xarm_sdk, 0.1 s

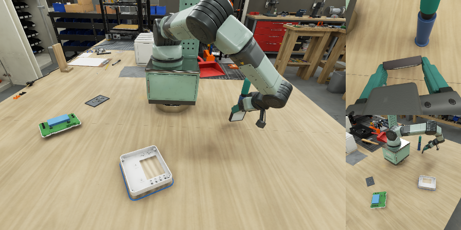R 199 321 106, -68 -15 -71, -22 97 1, 68. Camera 887 24 534, -82 -2 -57, -4 100 2
arm.set_servo_cartesian([198.9, 320.5, 106.1, 179.2, -44.5, -166.5])
arm.set_gripper_position(618)

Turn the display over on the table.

arm.set_servo_cartesian([198.9, 315.9, 85.6, 179.1, -45.1, -166.6])
arm.set_gripper_position(600)
